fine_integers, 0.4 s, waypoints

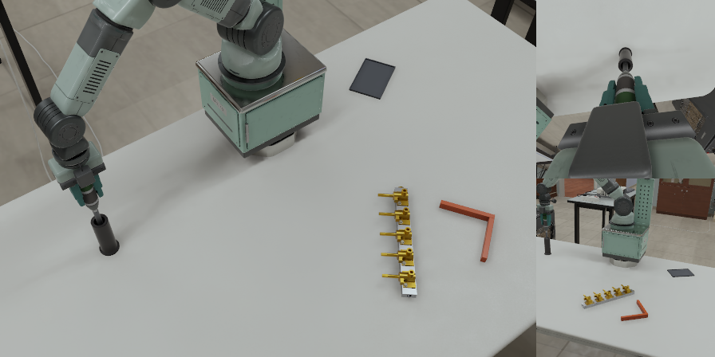R 100 -517 217, 0 0 -100, -1 -100 0, 32. Camera 962 -648 1276, -50 35 -79, 57 82 0
10032,-51652,21657,-31367,79,-78,3178

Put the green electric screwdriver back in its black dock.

10006,-51526,16712,-31380,67,-75,2198
